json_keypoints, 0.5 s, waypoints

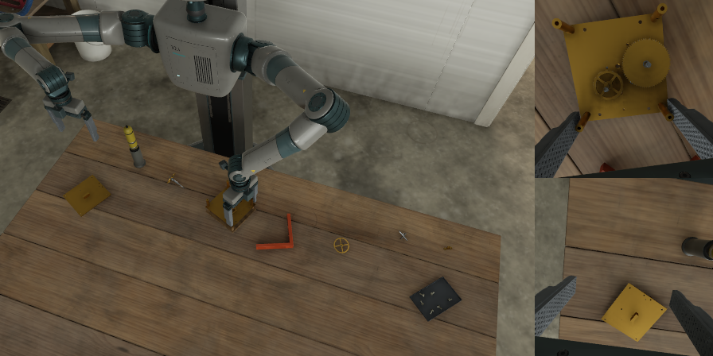R 439 -333 206, 0 0 -100, 0 100 0, 128. L 479 305 65, 0 0 -100, -94 35 0, 118. Base. Camera 1240 618 1468, -54 -16 -82, -31 95 2
{"right": {"points": [439.6, -333.2, 325.6, 439.3, -407.2, 205.7, 439.5, -259.2, 205.6]}, "left": {"points": [478.3, 304.4, 185.3, 414.0, 328.8, 65.2, 543.0, 280.8, 65.3]}, "base": [0.0, 0.0, 0.000]}

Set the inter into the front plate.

{"right": {"points": [439.5, -333.3, 325.8, 439.2, -407.3, 205.8, 439.4, -259.3, 205.8]}, "left": {"points": [478.4, 304.7, 202.8, 409.1, 331.1, 82.9, 547.8, 279.3, 82.7]}, "base": [0.0, -0.1, 0.000]}
